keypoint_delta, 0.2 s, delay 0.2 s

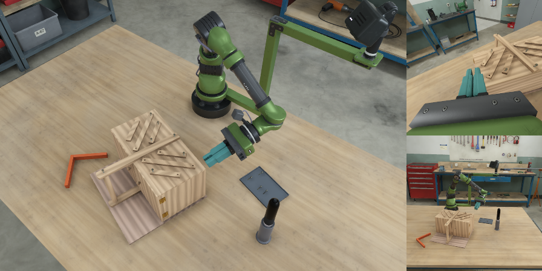R 15 754 558, -83 36 -42, -45 0 89, 6. Camera 1745, 0 76 65, 100 0 0

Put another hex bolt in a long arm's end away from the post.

R478536502484445499489445489
